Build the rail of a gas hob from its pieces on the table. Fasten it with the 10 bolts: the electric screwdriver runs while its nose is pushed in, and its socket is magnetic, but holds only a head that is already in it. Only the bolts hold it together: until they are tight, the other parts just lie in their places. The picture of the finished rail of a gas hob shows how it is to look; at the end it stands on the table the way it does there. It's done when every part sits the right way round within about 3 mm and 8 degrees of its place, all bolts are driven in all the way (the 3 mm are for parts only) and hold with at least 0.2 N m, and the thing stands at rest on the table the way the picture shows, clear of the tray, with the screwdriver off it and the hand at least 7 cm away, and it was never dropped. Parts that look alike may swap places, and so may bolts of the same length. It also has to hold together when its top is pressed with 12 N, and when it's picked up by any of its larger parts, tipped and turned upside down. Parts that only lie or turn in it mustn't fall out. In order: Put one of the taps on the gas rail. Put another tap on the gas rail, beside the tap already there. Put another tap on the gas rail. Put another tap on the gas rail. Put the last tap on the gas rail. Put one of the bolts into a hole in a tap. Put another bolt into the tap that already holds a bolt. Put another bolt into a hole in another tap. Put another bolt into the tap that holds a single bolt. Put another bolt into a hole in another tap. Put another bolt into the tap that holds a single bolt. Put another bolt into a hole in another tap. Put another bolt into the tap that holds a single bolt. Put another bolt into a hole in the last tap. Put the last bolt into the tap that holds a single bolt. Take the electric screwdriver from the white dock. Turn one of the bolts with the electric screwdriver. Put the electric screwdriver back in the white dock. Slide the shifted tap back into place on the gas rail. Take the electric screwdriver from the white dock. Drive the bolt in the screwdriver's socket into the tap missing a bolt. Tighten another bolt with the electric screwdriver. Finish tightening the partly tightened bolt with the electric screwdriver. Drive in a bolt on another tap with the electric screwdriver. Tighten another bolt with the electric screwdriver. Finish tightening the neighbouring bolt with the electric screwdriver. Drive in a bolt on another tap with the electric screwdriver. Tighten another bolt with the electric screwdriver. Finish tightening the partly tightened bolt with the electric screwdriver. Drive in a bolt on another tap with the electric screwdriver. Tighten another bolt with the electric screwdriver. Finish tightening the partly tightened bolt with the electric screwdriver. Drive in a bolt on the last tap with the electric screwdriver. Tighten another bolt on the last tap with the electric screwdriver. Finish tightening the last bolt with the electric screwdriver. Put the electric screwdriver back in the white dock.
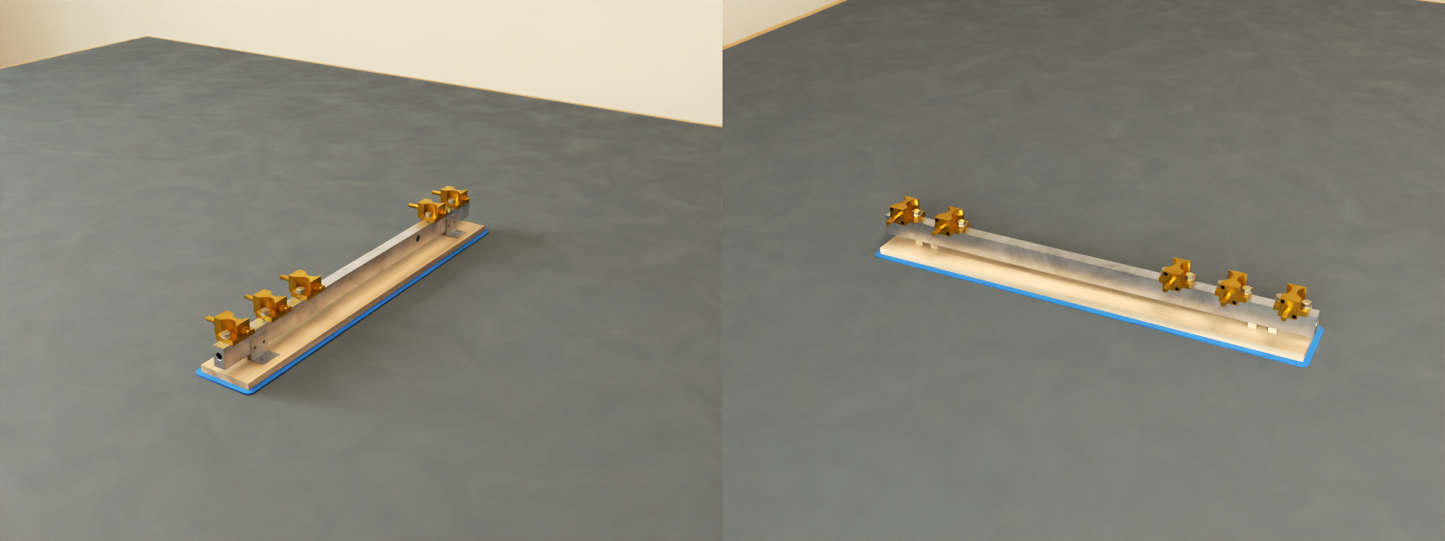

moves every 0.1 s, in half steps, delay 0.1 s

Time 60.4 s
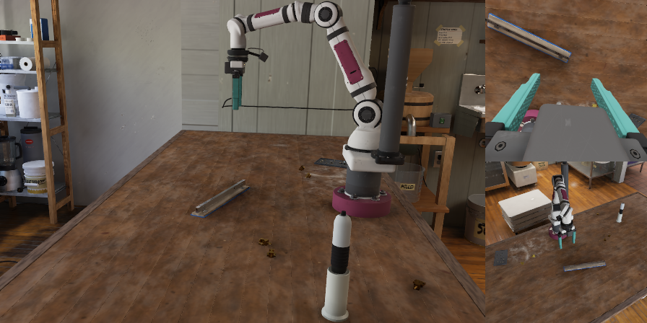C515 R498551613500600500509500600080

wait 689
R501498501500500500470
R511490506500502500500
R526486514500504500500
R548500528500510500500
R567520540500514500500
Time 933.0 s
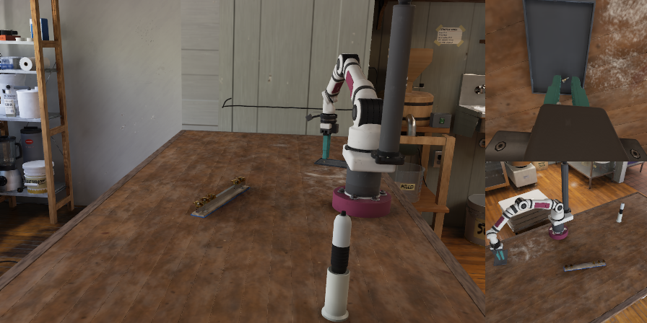C515 R590613700500600500449500414016

R499502496500568500500
R500504497500566500500
R500510497500556500500
R499512499500540500500
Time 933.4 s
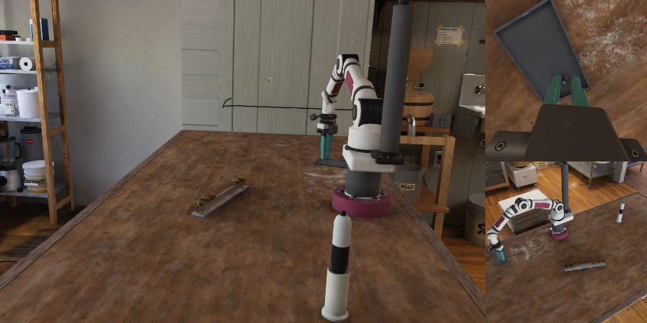C515 R590613699500600499414500449016

R499508499500520500500
hold
hold
R500500500
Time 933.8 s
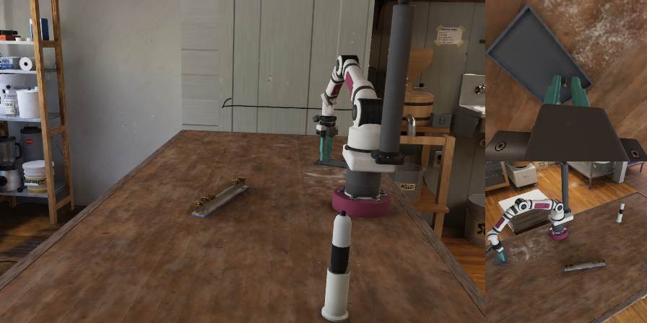C515 R589615699500600499406500466016

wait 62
R500502500500502500494
R501508499
R499512499
R499510499500500500504
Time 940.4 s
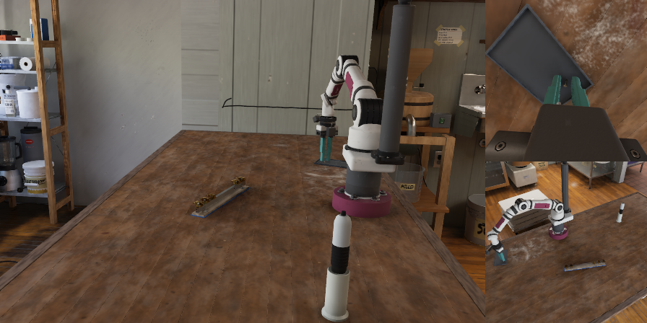C515 R589616699500600499406500466015

R500508500500500500514
hold
R500502500
R500502500501500501493
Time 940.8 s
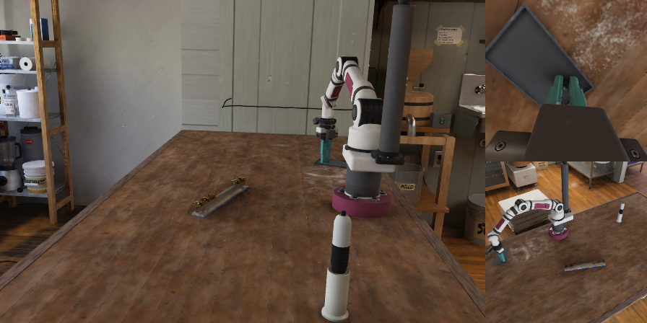C515 R589618699500600499406500466017

R500502500500500500476
R500500500500500500500
hold
hold
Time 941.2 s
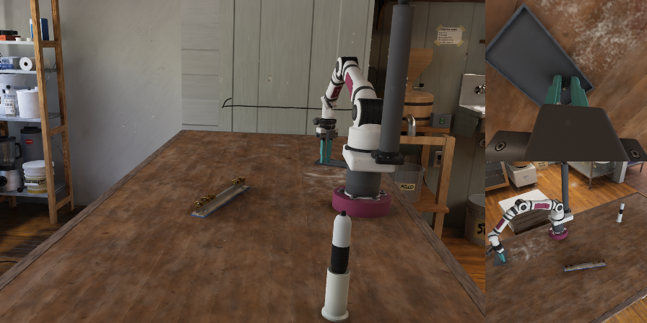C515 R589618699500600499406500466007

hold
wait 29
R500500500500500500515
R500500500500500500510
hold
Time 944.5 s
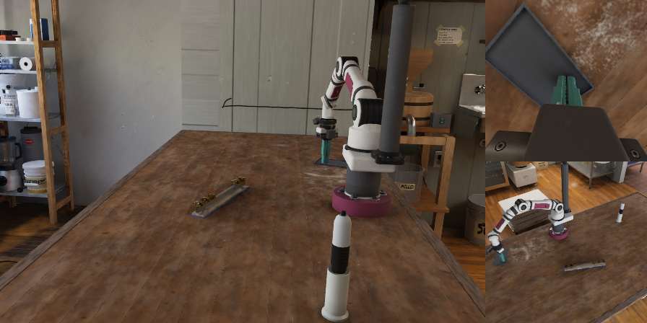C515 R589618699500600499406500466002

hold
hold
R499498504
R496496510497500500500
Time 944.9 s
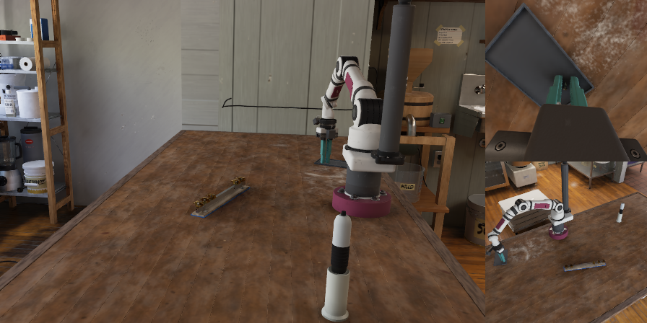C515 R589618699500600499406500466012

R495498514496500499500
R496500516496500499500
R495500514
R494500511499500499500
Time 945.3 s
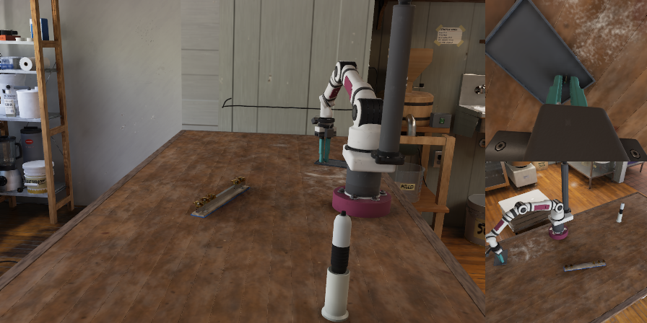C515 R588617702501600496406499466012

R497504506
R500504503
R501504501
hold
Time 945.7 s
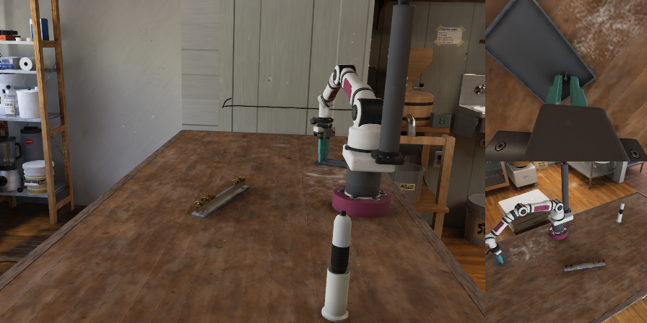C515 R588618703501600496406500466012

hold
R500502500
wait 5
R500502500500500500494
hold
hold
hold
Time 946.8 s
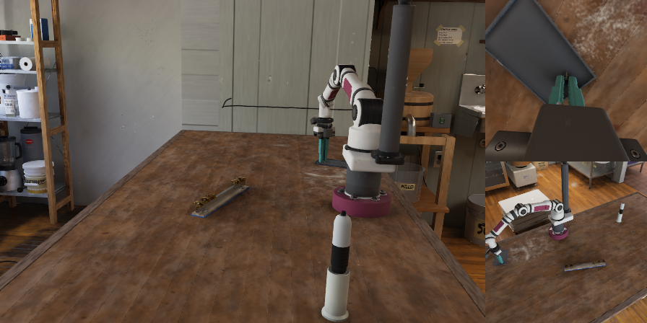C515 R588618703501600496406500466006

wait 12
R500498500
R500496500
R500492500
R500490497
R491478489501496501500
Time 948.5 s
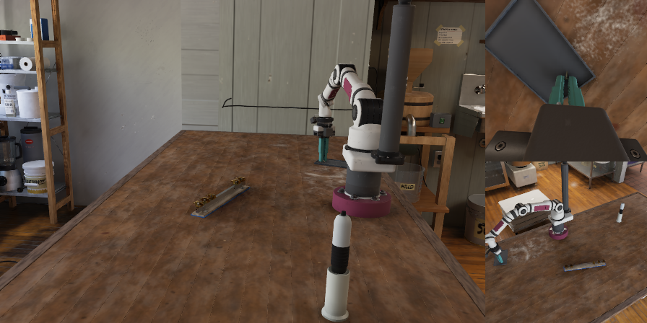C515 R588617703501600496406500466006

R479464479506490503500
R459458462513472507500
R440462444521454512500
R426468433526444517500
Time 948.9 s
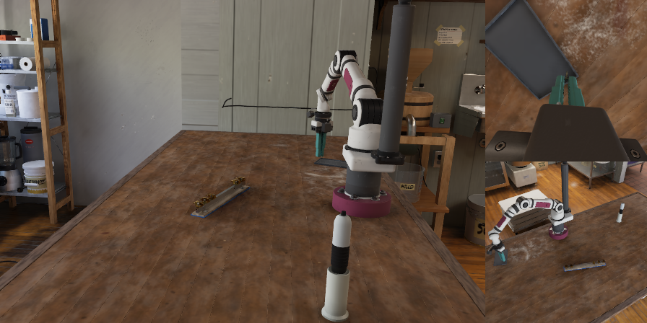C515 R582610697498600503412499453006

R420474433524440521500
R429482439520444522500
R440486447517450522500
R449490453513456521500
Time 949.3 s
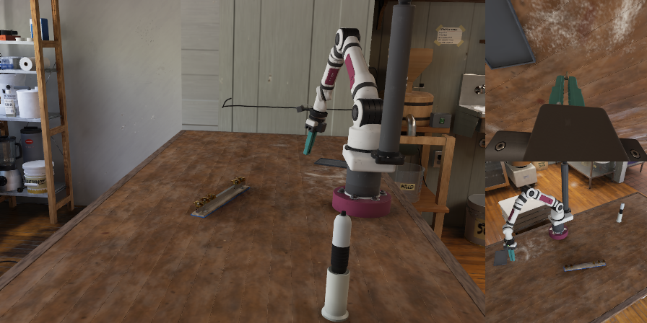C515 R567605684479596517437500422006

R450492454510458521500
R450496448509456523500
R447496443507452524500
R438494437506446528500
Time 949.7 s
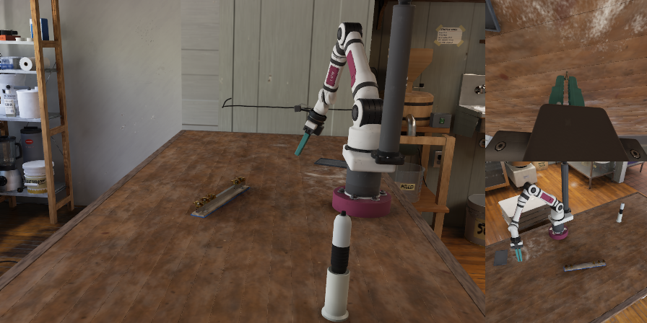C515 R557604673460591516464500407006

R431490430503442534500
R426490424502438538500
R424490420498434540500
R425492416492432540500
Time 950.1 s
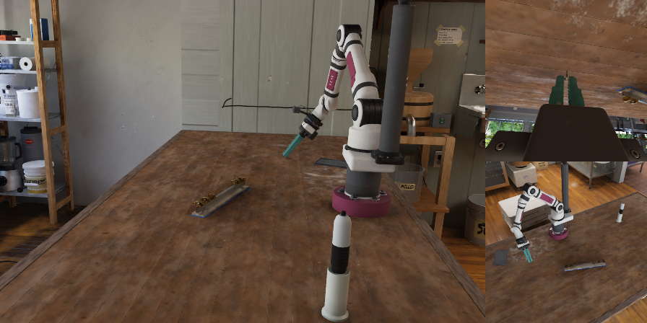C515 R542602659438578497505500400006

R427494415488434538500
R427494412483434537500
R428494410482434536500
R430498406476434533500
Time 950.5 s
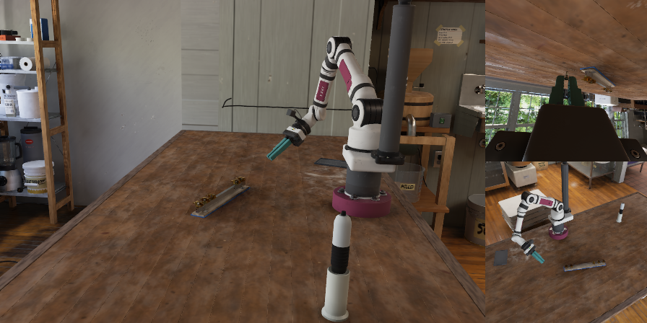C515 R527601642431559459551500414006

R431502407473434530500
R437506413472438526500
R443506421473446522500
R451510433478460514500
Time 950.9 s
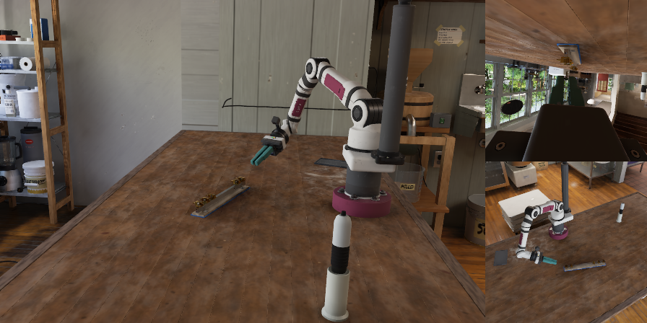C515 R513601624449536422584500445006

R460514447483472509500
R473516462492484506500
R484518476497494503500
R491514489
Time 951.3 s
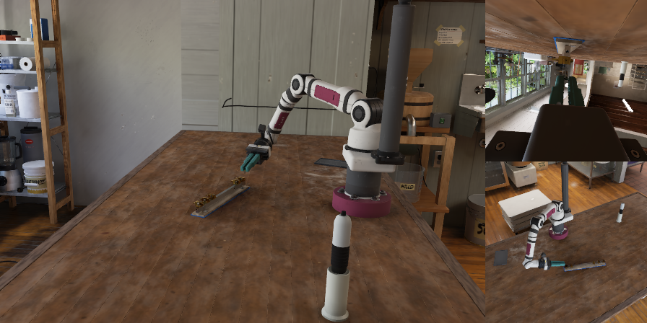C515 R506604614463526411592500462006

hold
hold
hold
hold
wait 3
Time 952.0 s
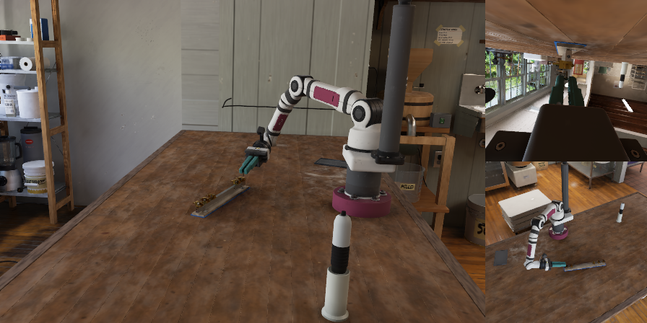C515 R505606613462526411592500461006

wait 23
R500502500
R499506499
R500510497501500499500
R500510497
R499506499501500499500
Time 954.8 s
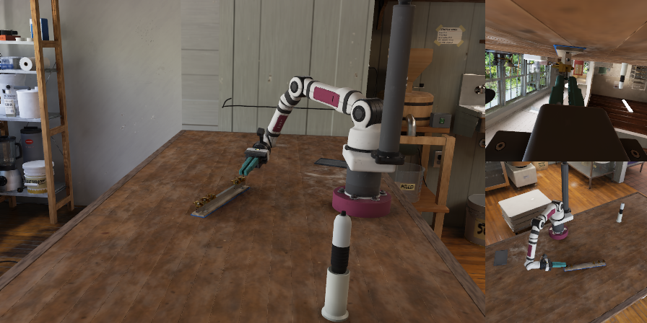C515 R505607613463526411592500461006

R497504500
hold
hold
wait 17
R500500500500502500500
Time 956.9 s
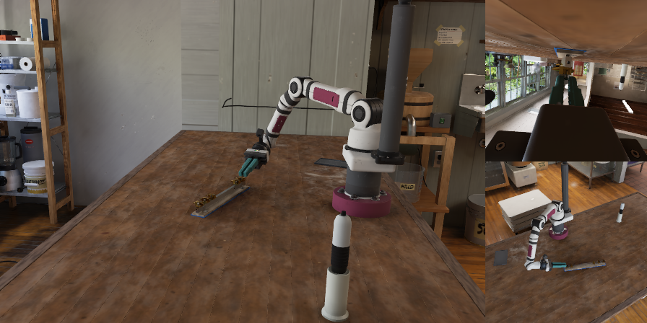C515 R505608613463527411592500461006

R501500501499502501500
hold
hold
hold
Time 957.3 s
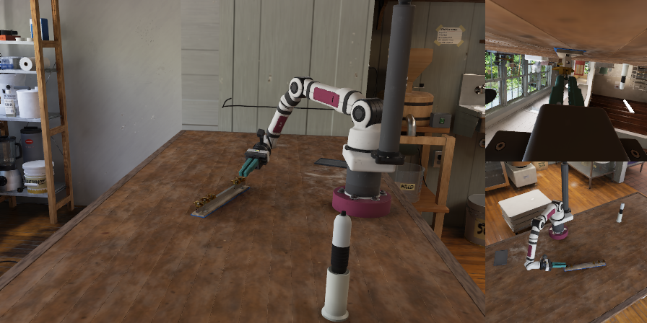C515 R505608613462526411592500461006

hold
hold
hold
hold
hold
hold
hold
hold
hold
hold
hold
hold
hold
hold
hold
hold
R500500500499502501500
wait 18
R500498500500500500503
hold
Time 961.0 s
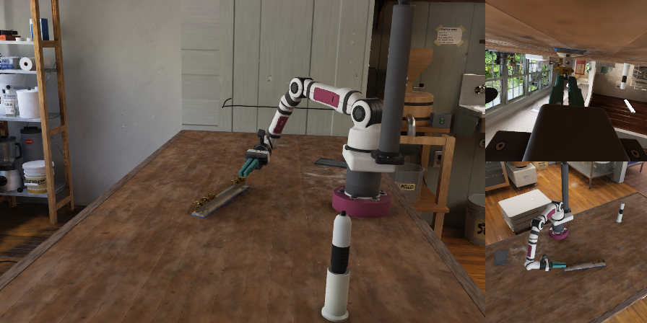C515 R505608613461525412592501460006

R500500500
hold
hold
hold
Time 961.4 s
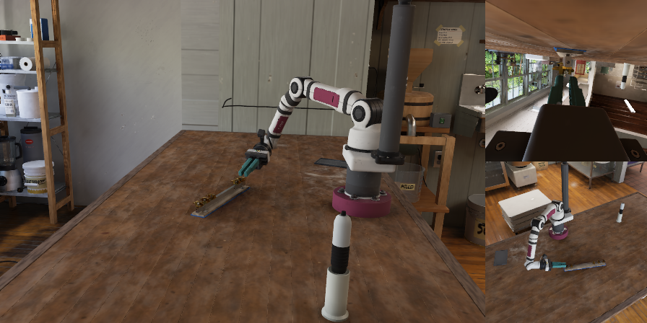C515 R505608613461525411592501460009

hold
hold
hold
hold
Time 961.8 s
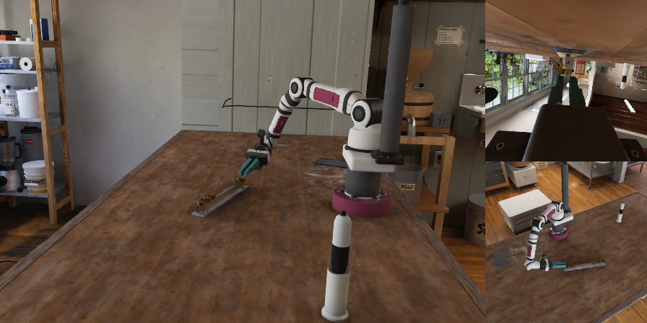C515 R505608613461525411592501460009

hold
hold
hold
hold
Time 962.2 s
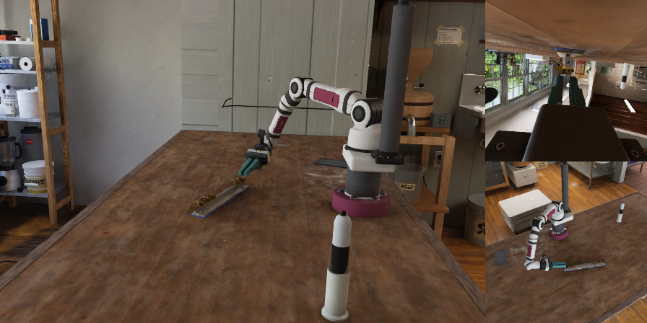C515 R505608613461525412592501460009

hold
R500500500500500500539
R500496500
R500492500
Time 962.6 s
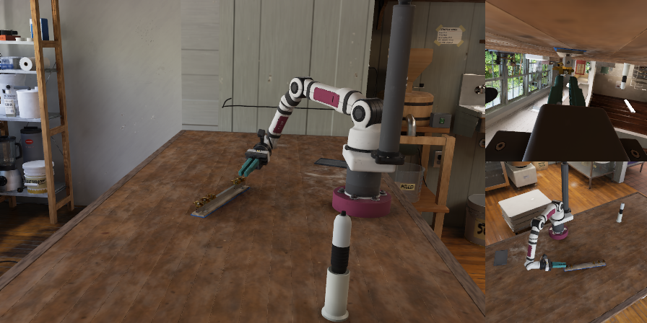C515 R505608613461525412592501460009

R500488500
R499488499
hold
hold
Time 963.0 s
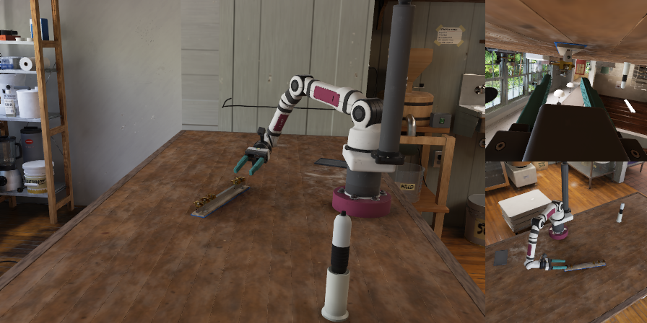C515 R505606613461525412592501460048

hold
hold
hold
hold
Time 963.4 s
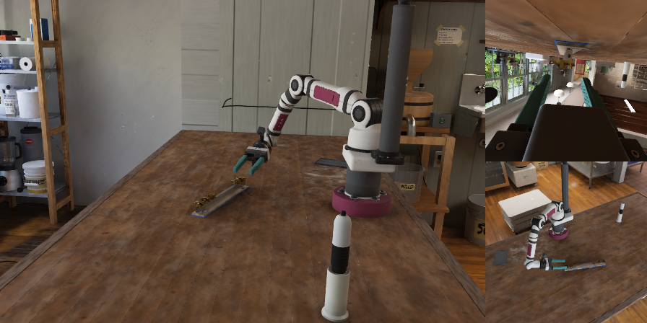C515 R505605612461525412592501460048

hold
hold
hold
hold
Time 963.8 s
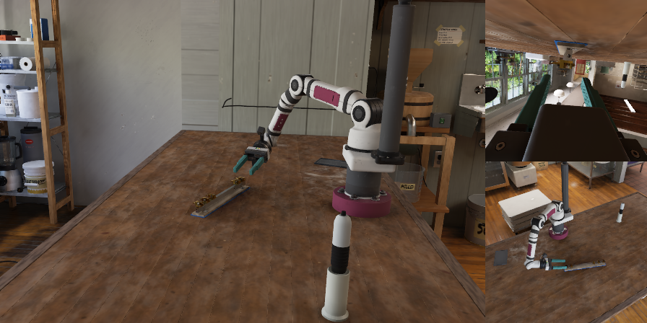C515 R505605612461525411592501460048

hold
hold
hold
hold
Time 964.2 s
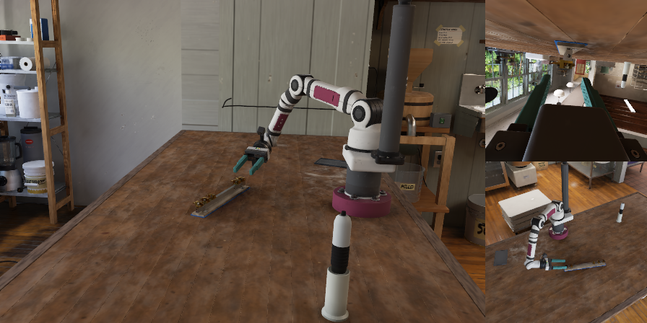C515 R505605612461525411592501460048

hold
hold
hold
hold
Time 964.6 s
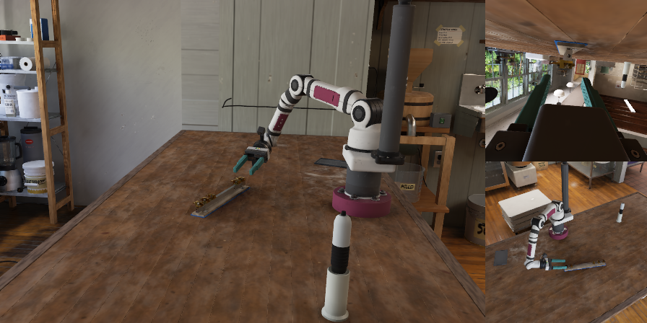C515 R505605612461525411592501460048

hold
hold
hold
hold
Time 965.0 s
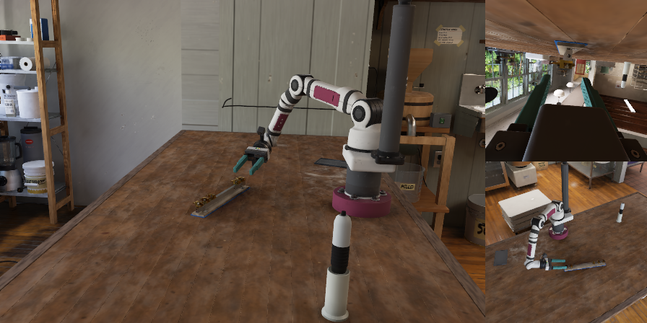C515 R505605612461525411592501460048

hold
hold
hold
hold
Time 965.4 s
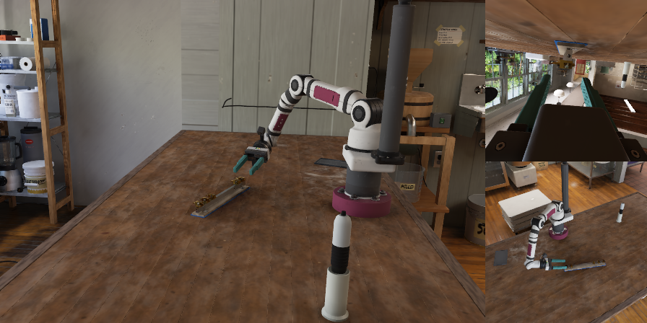C515 R505605612461525411592501460048

hold
hold
hold
hold
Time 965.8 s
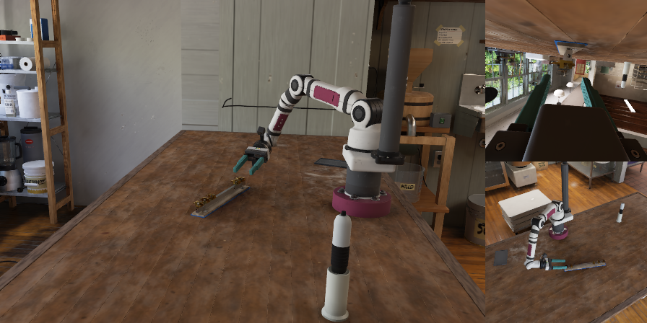C515 R505605612461525411592501460048

hold
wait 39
R501496496500500500508
R507482482501496499500
R514470460506488497500
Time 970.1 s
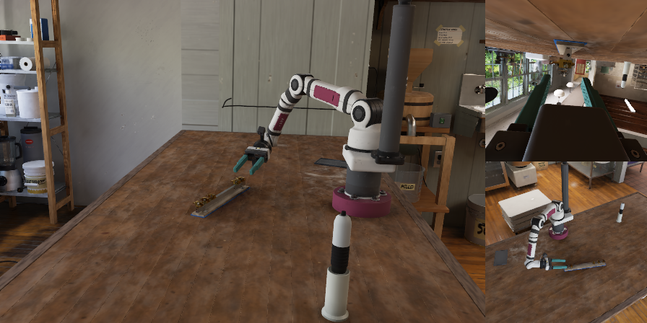C515 R505605612461525411592500460054

R522464432513474496500
R530462409518460496500
R536466398521450496500
R538470392524444495500
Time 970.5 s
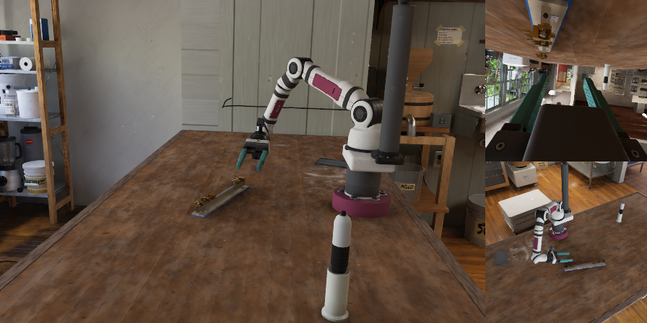C515 R510597597480536409598501479056

R540474393527440498500
R538476398528440503500
R537476399527438504500
R536476401526438508500
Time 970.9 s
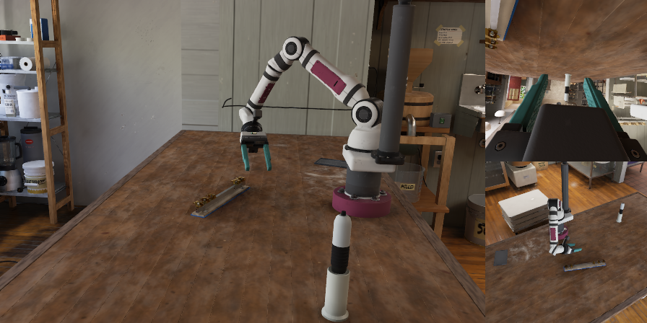C515 R517592575517554418598501521056

R536476403526438511500
R536476406524438515500
R533476406523438517500
R530478403520438520500
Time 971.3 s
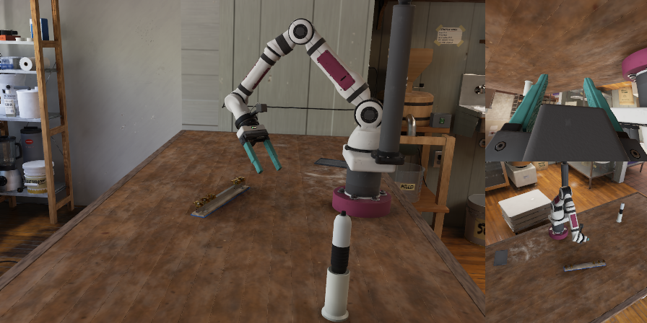C515 R524587555543571444579500561056

R529478402517438522500
R527476401516438524500
R524476401512438525500
R521478401509438528500
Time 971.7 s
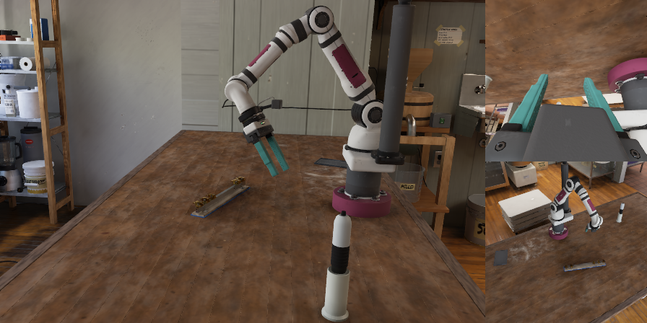C515 R530583534548585477544499590056

R520478399505438530500
R519480398502440530500
R519482395497440528500
R520482391495440528500
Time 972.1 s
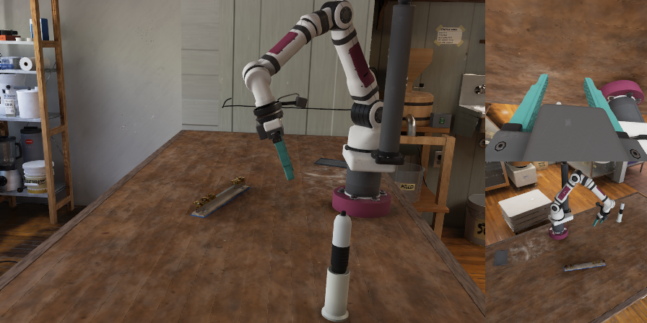C515 R534578514534594501501499600056

R519478389492440528500
R517476388489440528500
R518476387486440526500
R521478384483440526500
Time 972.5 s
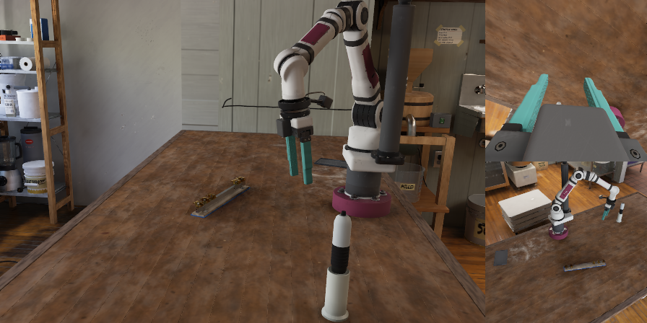C515 R537574491512599506458499591056

R521480384480440523500
R523480382478442520500
R524480381478444517500
R527482381476446516500
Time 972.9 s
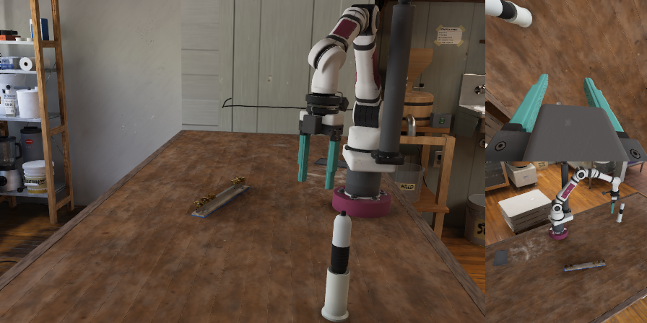C515 R541569467495600496425499566056

R528482385476452513500
R529480396479460510500
R523484413483468506500
R518490430487478504500
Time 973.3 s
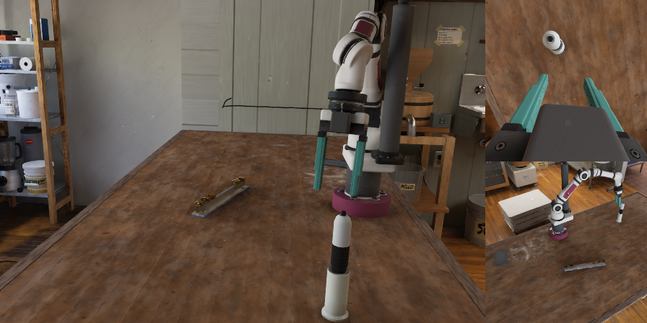C515 R547566445491598480408499539056

R512496448492488503500
R508500463
R503500480
hold
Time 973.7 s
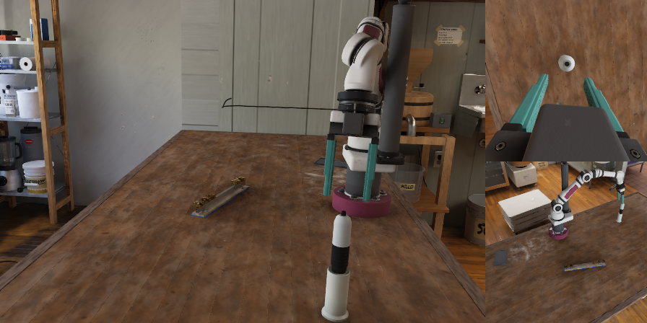C515 R549565435491597476405499531056

hold
hold
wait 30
R500502500
R500514497
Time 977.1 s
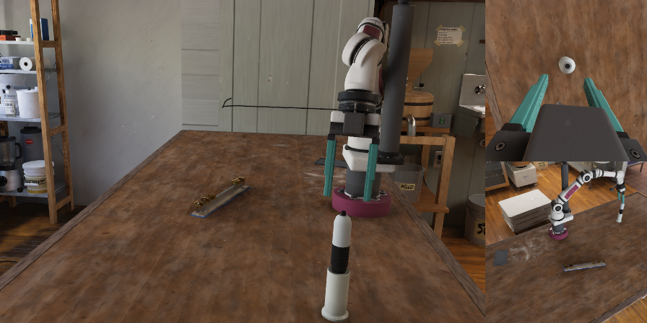C515 R549565435491596475405499531056

R497528494
R494538492
R493540490
R493552487
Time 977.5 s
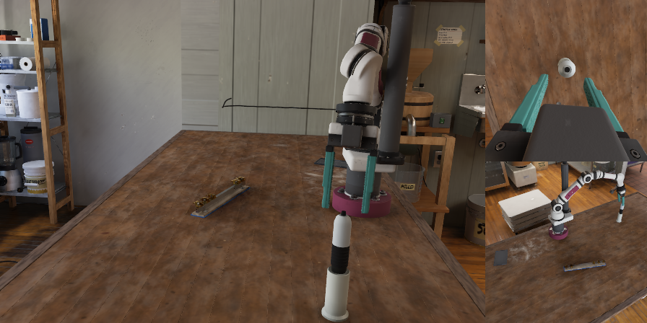C515 R548571433491596475405499531056

R494564483
R496568482
R497560483
R497548486
